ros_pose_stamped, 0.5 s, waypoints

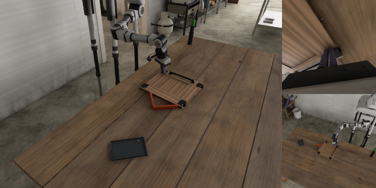R 701 -351 31, 8 18 -98, -91 42 0, 5. Base. Camera 1186 -1348 672, -44 66 -60, 83 56 0
pose: {position: {x: 0.7014, y: -0.3513, z: 0.0305}, orientation: {x: -0.536, y: 0.839, z: 0.053, w: 0.083}}
gripper: {position: 0.0048}
base: {forward: 0.0000, left: 0.0000, turn_left: 0.000}

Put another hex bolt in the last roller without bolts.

pose: {position: {x: 0.6989, y: -0.3493, z: 0.0295}, orientation: {x: -0.358, y: 0.928, z: 0.039, w: 0.095}}
gripper: {position: 0.0045}
base: {forward: 0.0002, left: -0.0002, turn_left: 0.000}
